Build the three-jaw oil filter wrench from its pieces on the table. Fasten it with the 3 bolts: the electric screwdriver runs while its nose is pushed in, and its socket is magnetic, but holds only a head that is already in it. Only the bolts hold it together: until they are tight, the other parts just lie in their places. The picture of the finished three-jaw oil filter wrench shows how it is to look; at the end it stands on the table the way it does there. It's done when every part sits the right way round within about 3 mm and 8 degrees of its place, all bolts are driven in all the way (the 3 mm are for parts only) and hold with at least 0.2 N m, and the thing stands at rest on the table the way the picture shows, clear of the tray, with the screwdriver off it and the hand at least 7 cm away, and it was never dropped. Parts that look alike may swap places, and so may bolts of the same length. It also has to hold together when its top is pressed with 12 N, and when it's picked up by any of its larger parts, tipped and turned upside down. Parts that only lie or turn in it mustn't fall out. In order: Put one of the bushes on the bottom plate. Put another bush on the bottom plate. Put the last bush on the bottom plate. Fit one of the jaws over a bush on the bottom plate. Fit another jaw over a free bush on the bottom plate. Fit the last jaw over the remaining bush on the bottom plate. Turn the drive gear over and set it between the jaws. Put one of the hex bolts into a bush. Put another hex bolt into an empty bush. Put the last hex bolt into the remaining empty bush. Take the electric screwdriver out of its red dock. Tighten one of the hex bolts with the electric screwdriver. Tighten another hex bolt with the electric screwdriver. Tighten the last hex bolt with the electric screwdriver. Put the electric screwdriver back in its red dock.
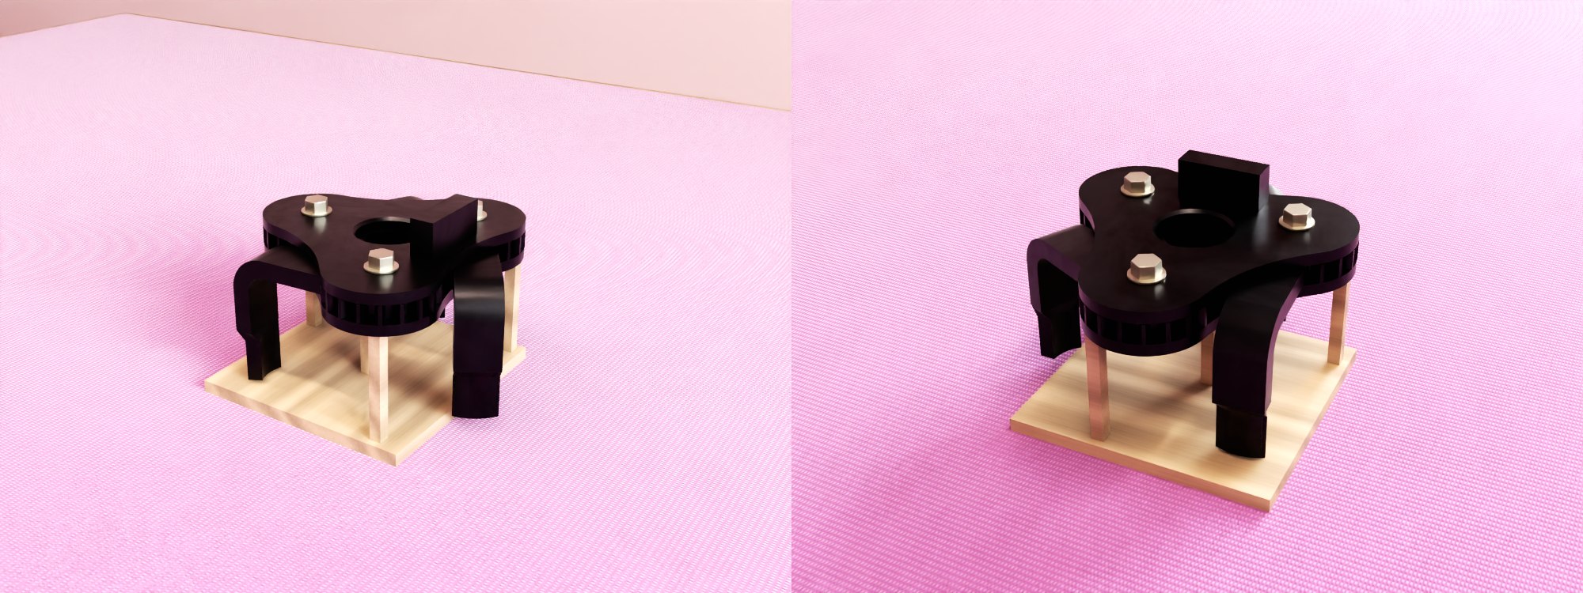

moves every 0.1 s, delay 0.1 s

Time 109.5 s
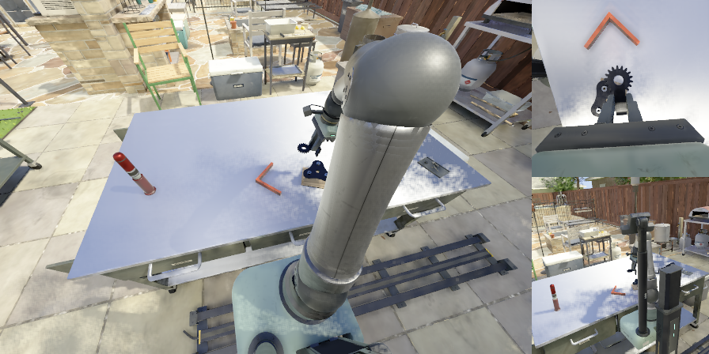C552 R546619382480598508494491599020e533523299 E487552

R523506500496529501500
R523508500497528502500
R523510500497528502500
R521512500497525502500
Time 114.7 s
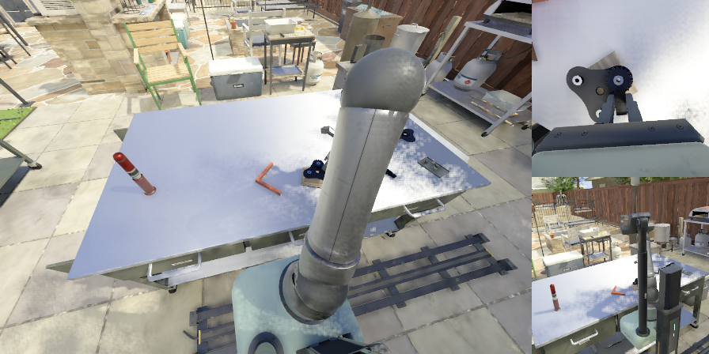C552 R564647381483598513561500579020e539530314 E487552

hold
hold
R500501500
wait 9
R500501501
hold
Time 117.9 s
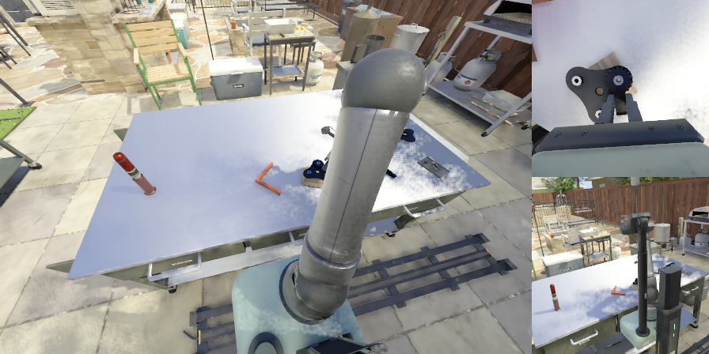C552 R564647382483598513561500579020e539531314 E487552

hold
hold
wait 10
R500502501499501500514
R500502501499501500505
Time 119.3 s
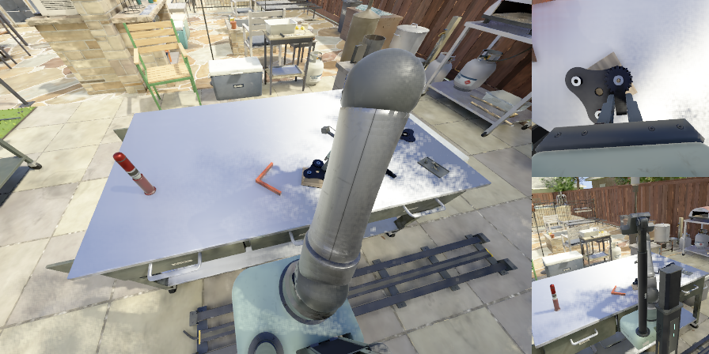C552 R564647382483598513561500579022e539531314 E487552

R500501500500500500500
hold
hold
hold
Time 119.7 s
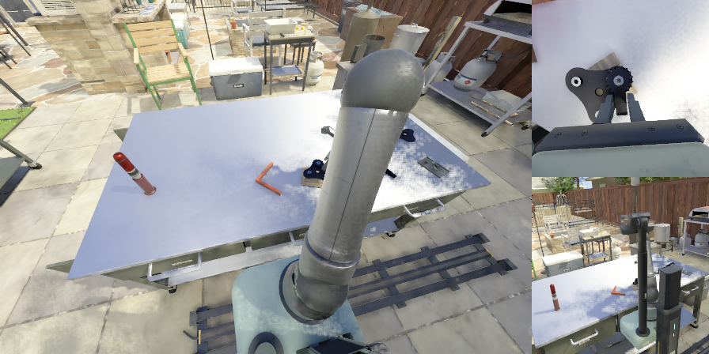C552 R563647382483598512561501579025e539531314 E487552

hold
R501499500
R501496500
R501493501
R500490501
R499489500
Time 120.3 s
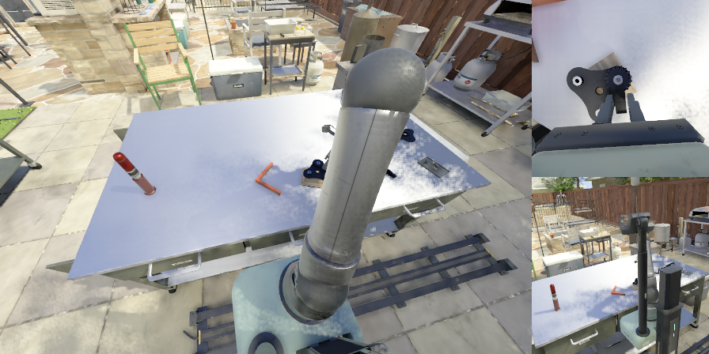C552 R564644382483598512561501579025e538530313 E487552

R499490499
R500493499
hold
R500499500
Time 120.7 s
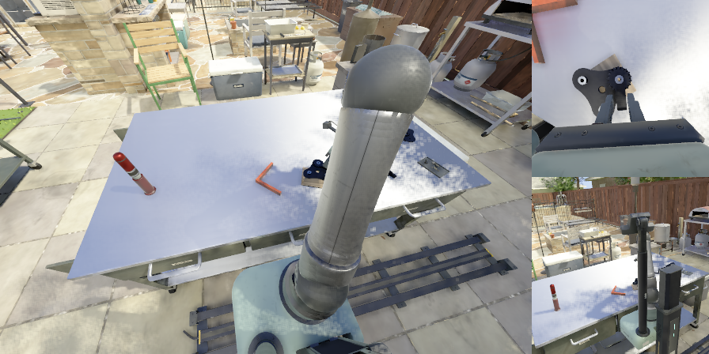C552 R564641382483598512561501579025e538529311 E487552

hold
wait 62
R500499500
R499496500499498501500
R497493499499494503503
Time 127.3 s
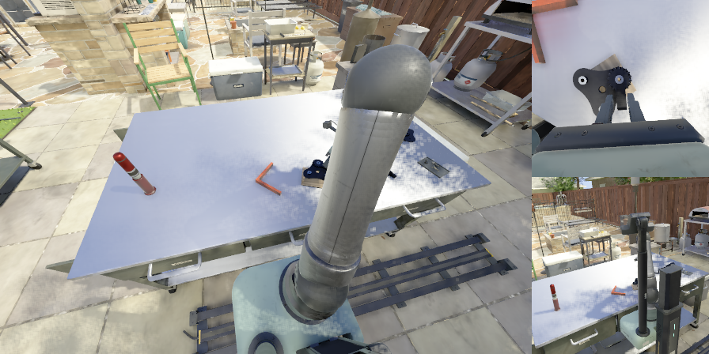C552 R563640382482598512560501580025e538529311 E487552

R493493497497488505500
R489493494496482508496
R484496491495477511500
R482497489496474513500
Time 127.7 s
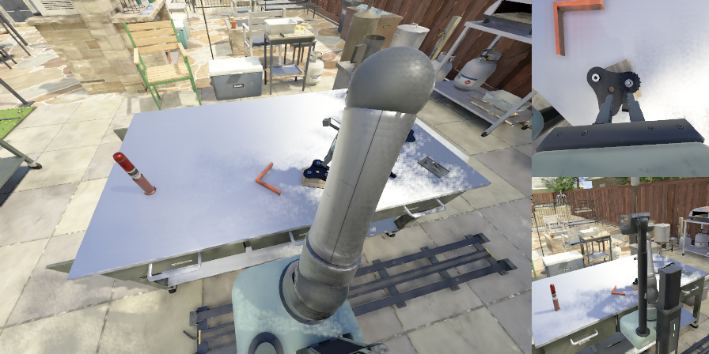C552 R558637379470595500537512592023e540530313 E487552

R481498489497473515500
R481499488497473517500
R481499489498474518500
R482498490500475519500
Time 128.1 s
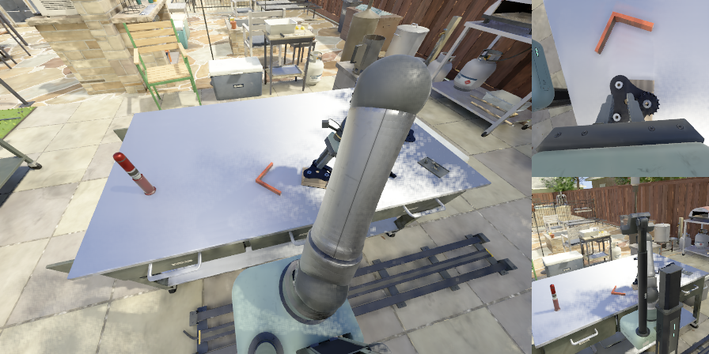C552 R550636374451585480493519598023e546535319 E487552

R483497490501476520500
R484497490501477520500
R485497490502480520500
R487497492502484518500
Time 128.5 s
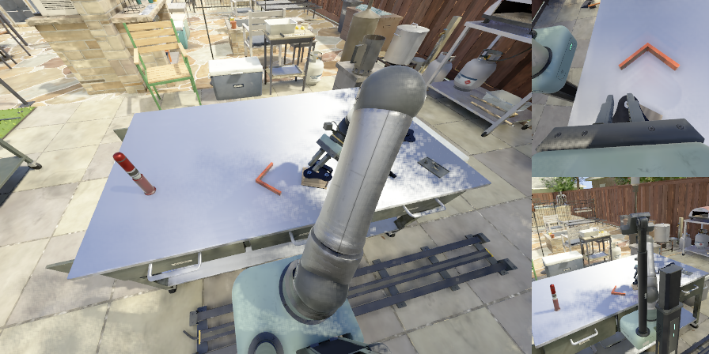C552 R542635369437568462456509589023e551540324 E487552

R491498494502489513500
R494499496501493507500
R498500498500497503500
hold
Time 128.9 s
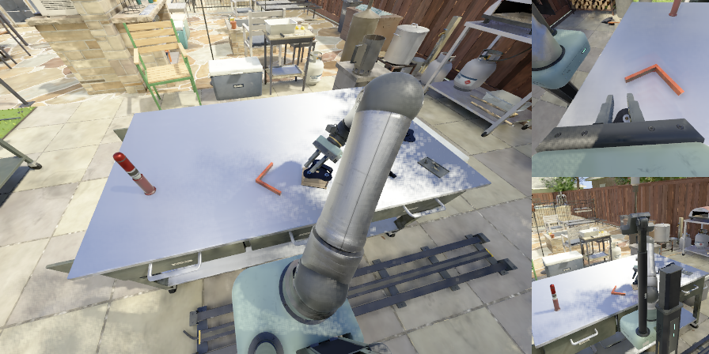C552 R540634367434560456444500583023e553543327 E487552

R500500500
hold
hold
B500498500
B500491500
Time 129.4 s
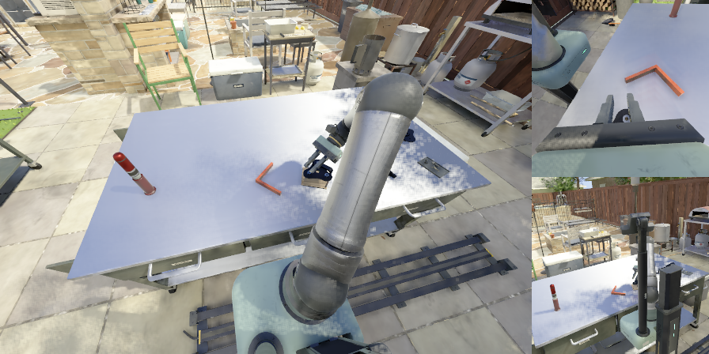C552 R540634367434560456445501583023e553543327 E487552

B500481500
B500471500
B500463500
B500455500
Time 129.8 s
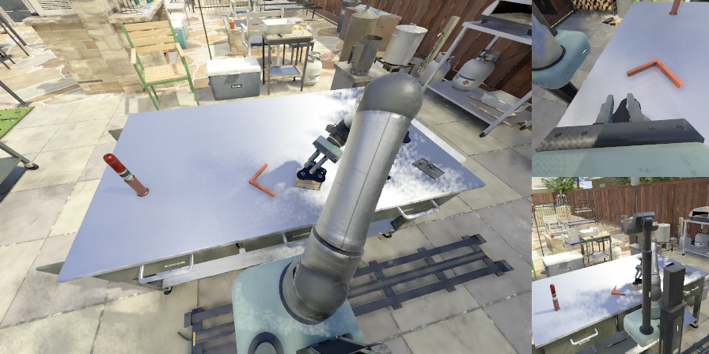C552 R540634367434560456445501583023e553543327 E487552

B499448501
B499442501
B500437500
B500435500
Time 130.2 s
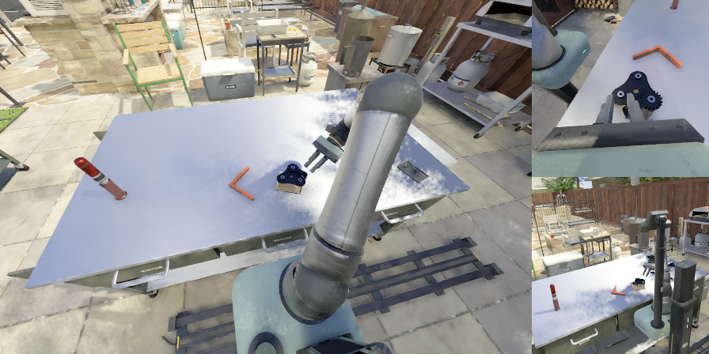C552 R540634367434560456445501583023e553543327 E487552

B499434501
B499433501
B500435500
B499437500
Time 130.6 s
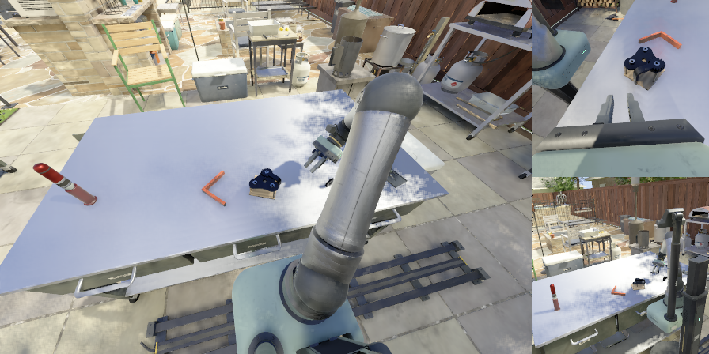C552 R540634367434560456445501583023e553543327 E487552

B499442500
B500447500
B499454500
B499461501
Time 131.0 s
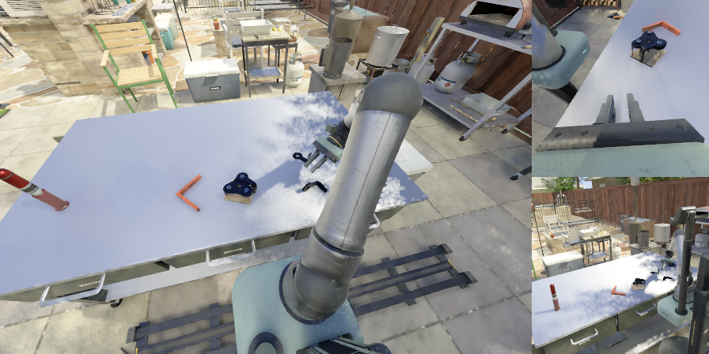C552 R540634367434560456445501583023e553543327 E487552

B500470501
B500479500
B500489500
hold
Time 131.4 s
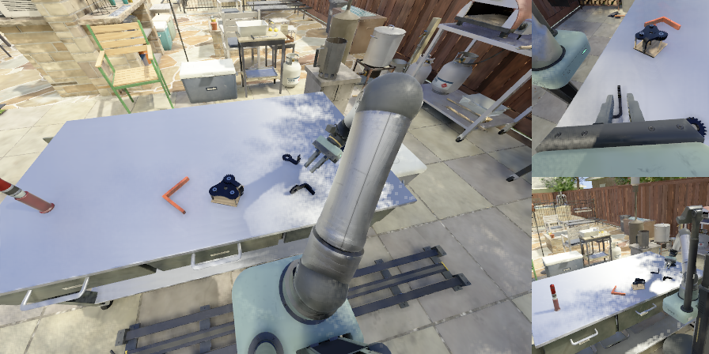C552 R539634367434560456445500583023e553543327 E487552

hold
hold
hold
hold
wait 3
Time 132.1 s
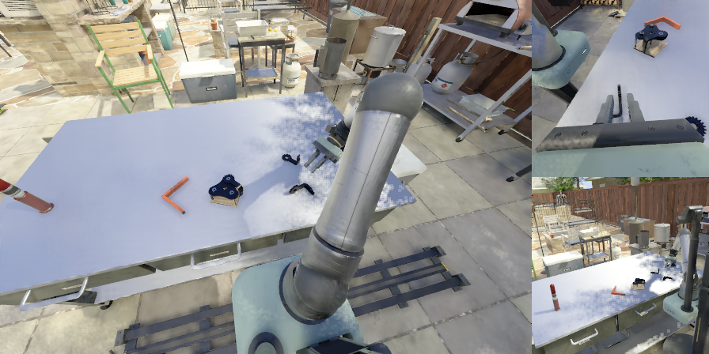C552 R540634367434560456445501583023e553543327 E487552

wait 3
R500502500
R501506500
R502511501
R502517501
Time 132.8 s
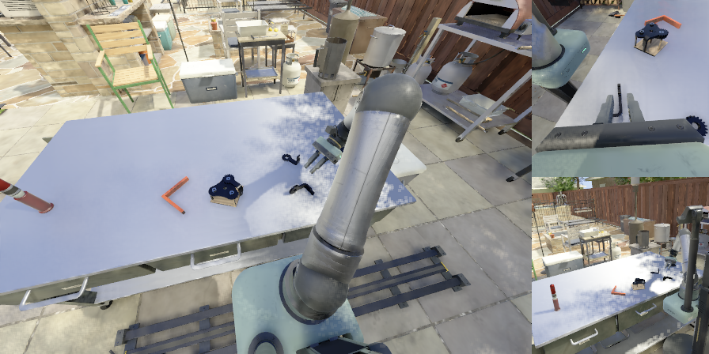C552 R540637367434560456445501583023e554544328 E487552

R501522500
R500526499
R499526498
R498523497
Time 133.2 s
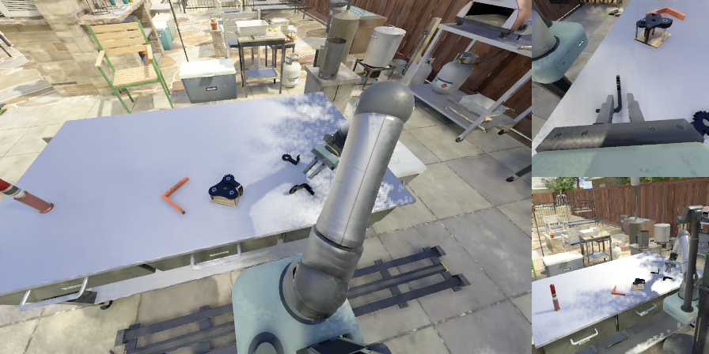C552 R540648367434560455445501583023e556549333 E487552

R498516497
R498511498
R498506499
hold
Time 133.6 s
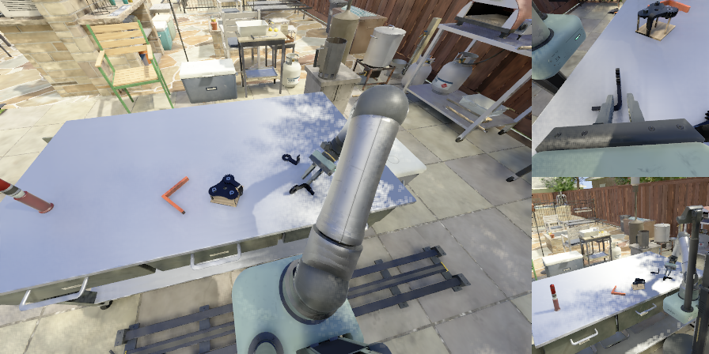C552 R539653366434560456445501583023e556551334 E487552

hold
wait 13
R500501500
R499502499
R497503497
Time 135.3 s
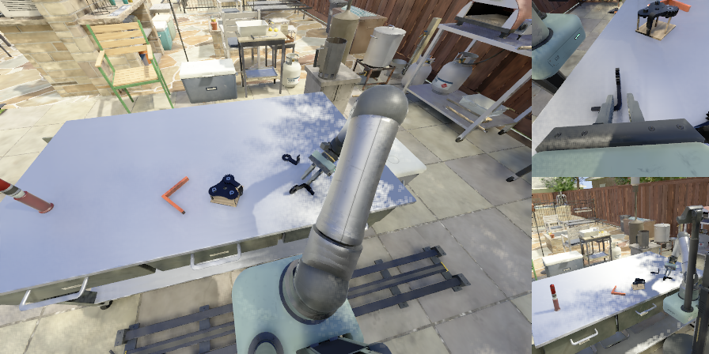C552 R539653366434560456445501583023e556551335 E487552

R494504494
R493506493499500500500
R491509492
R491510493
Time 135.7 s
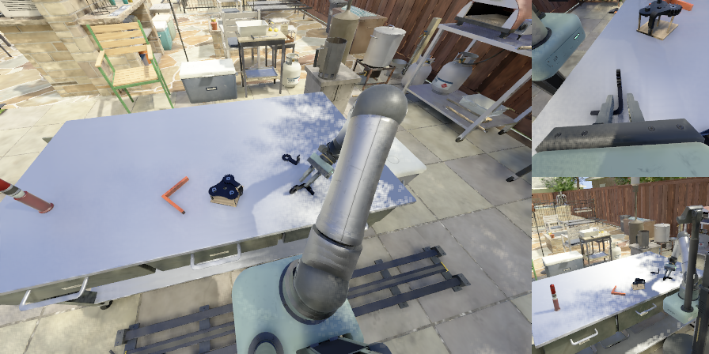C552 R536656363434560455445501583023e555551335 E487552

R492508494
R493506495
R495505497
R498503499
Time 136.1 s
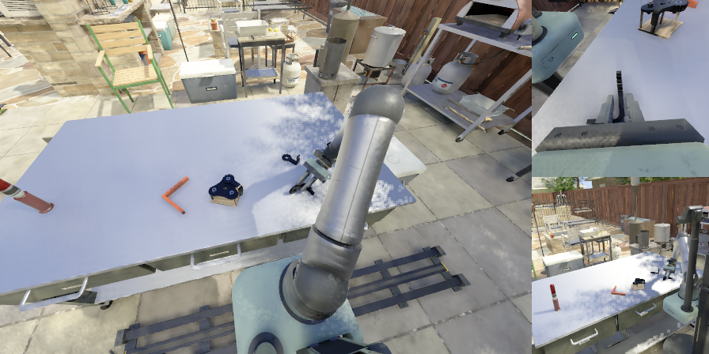C552 R533659361434560455445501583023e555551335 E487552

hold
R500500499500499499477
hold
R500500500500500500500
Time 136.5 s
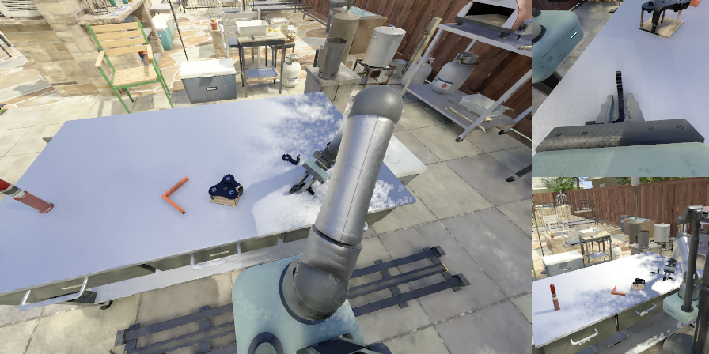C552 R533659361435560455444502583007e554551335 E487552

hold
hold
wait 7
R500499500
R500496500
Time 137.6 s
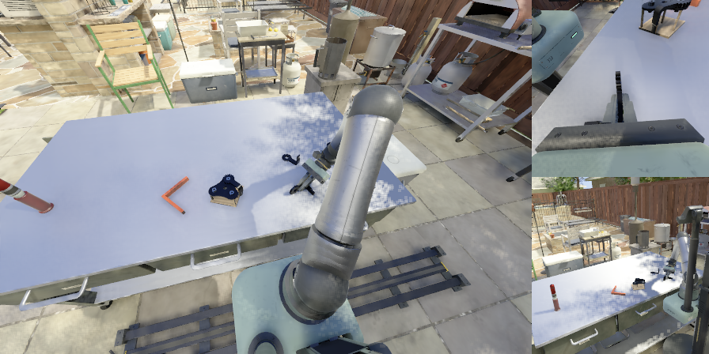C552 R533659361434560455444502583008e554551335 E487552

R500491501
R498485501501500501500
R494482503504498503500
R488483505508496506500
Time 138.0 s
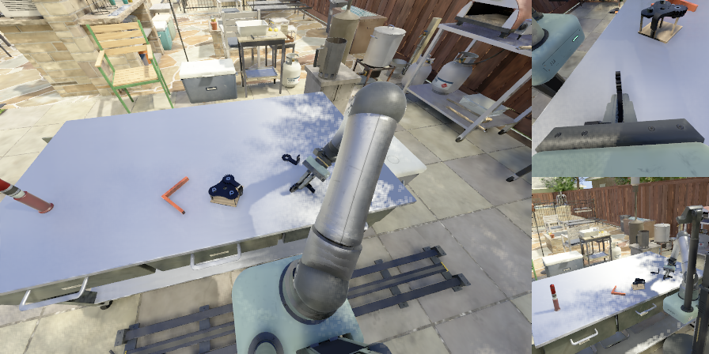C552 R531654361434560456443498582008e553548333 E487552

R481486509513494510500
R473491513518493513500
R469495515521492514500
R469496514523491514500
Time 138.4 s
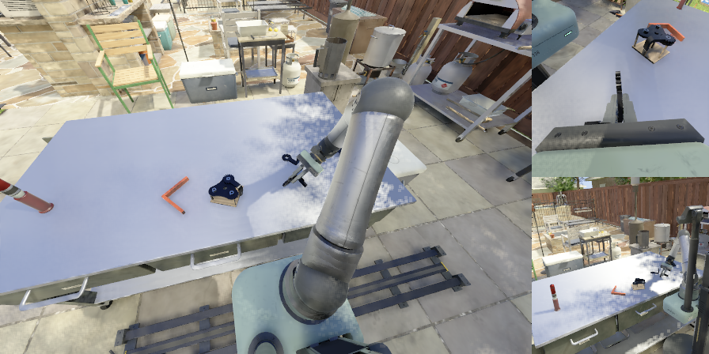C552 R520649366427558464438467571008e554546330 E487552

R469496513525491514500
R469496513526491513500
R469495514526491512500
R469495514526492512500
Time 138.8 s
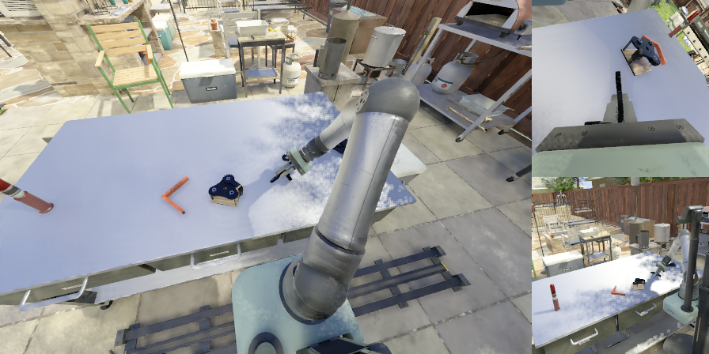C552 R506648372420555475440432542008e555545329 E487552

R468495514526492511500
R467495514527492510500
R466496513527493509500
R468498513527494508500
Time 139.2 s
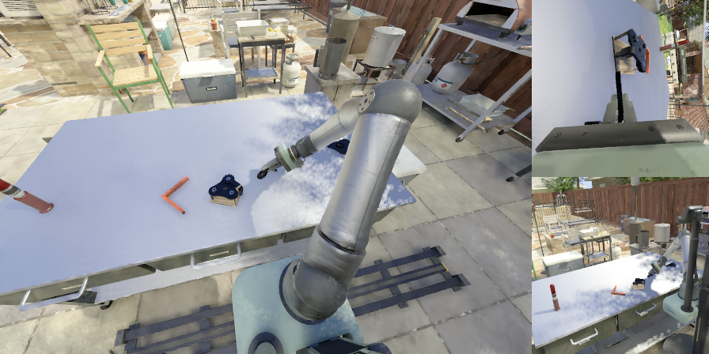C552 R492646378414550486450414503008e557547330 E487552

R470500513526494506500
R474503512523495505500
R480508509517497504500
R489512505510498503500
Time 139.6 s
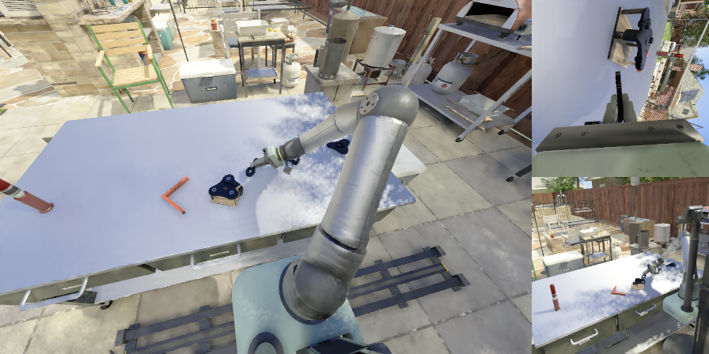C552 R480647383411545496458415470008e560552333 E487552

R495512501505499501500
R498509501
R500506500
hold
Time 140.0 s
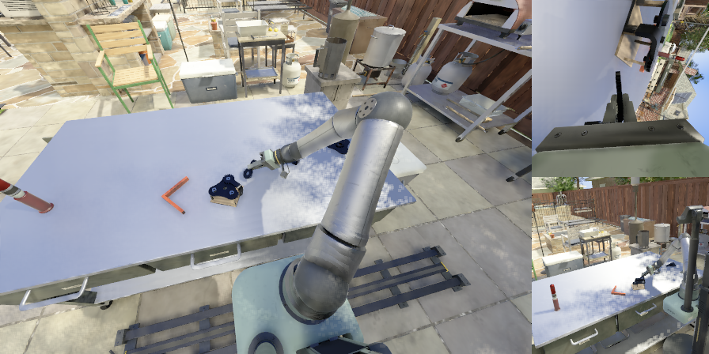C552 R479652383411545497459416466008e561555336 E487552

hold
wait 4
R500500500
R500501500
R500503500
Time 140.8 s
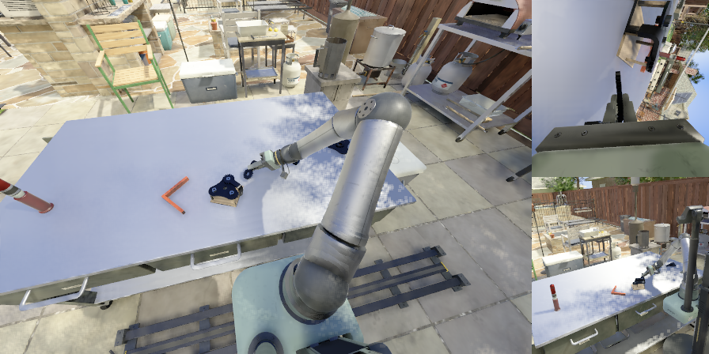C552 R479652383411545497459416466008e561555336 E487552

R500506500
R501506500
R501504500
R501503500500500500515
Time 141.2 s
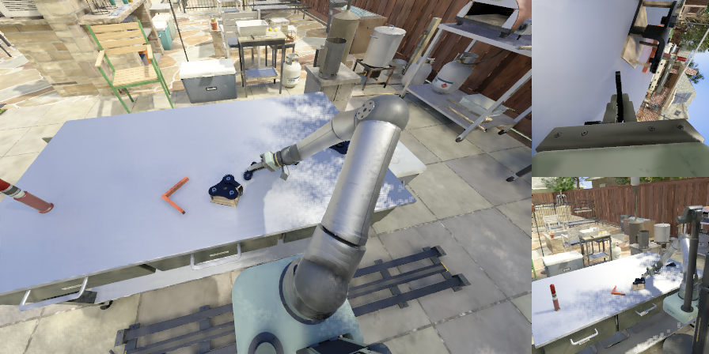C552 R479655383411545497459416466008e562557337 E487552

R500502500500500500514
hold
R500500500
hold
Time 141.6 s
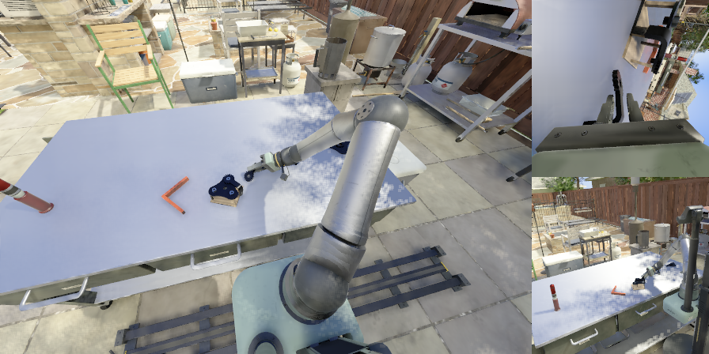C552 R479655383411545497459416466022e562558338 E487552

hold
hold
hold
hold
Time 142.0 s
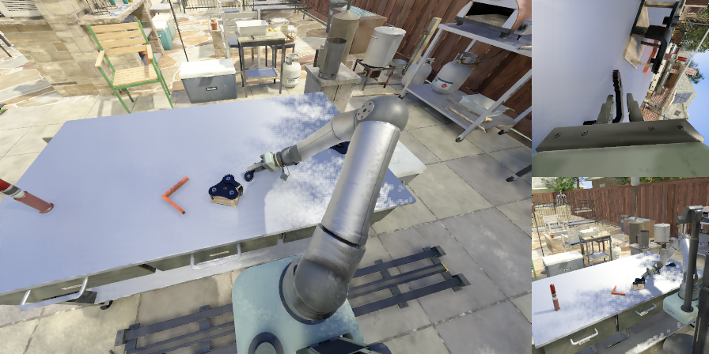C552 R479655383411545497459416466022e562558338 E487552

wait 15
R501499500
R503498500
R507497500
R512494499
R517492499
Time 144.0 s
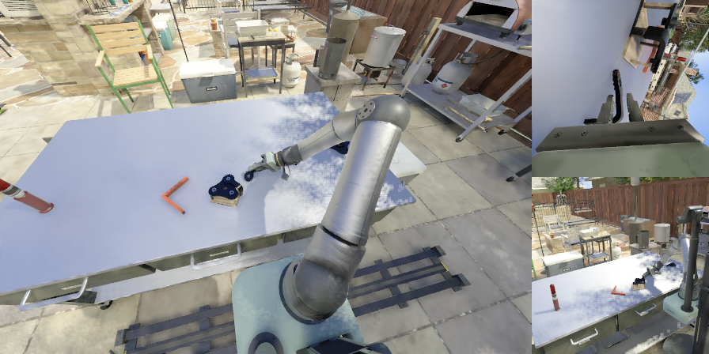C552 R481654383411545497459416466022e563556336 E487552

R521490499
R521487500
R518480500499500500500
R512477500497502497514
